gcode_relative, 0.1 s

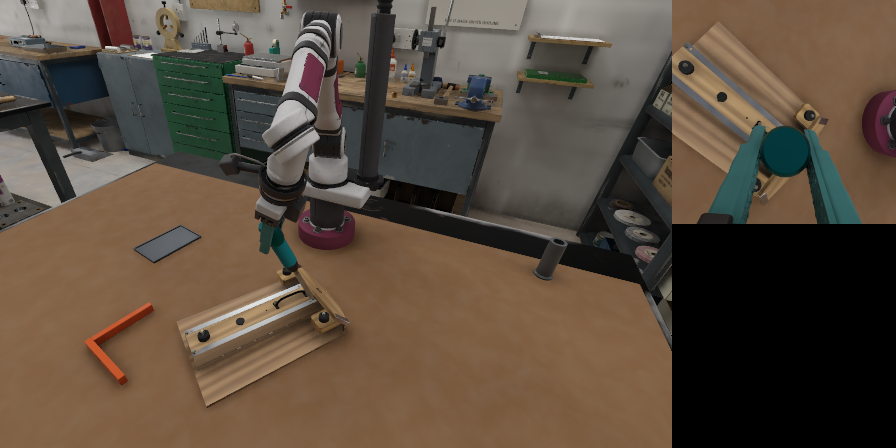R 358 43 227, -23 -34 -91, -96 -4 26, 34. Camera 785 337 599, -78 -30 -55, -39 92 4

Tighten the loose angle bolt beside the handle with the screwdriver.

G91 G1 X-0.7 Y0.7 Z-2.0 A0.0 B0.0 C0.0 S25.0
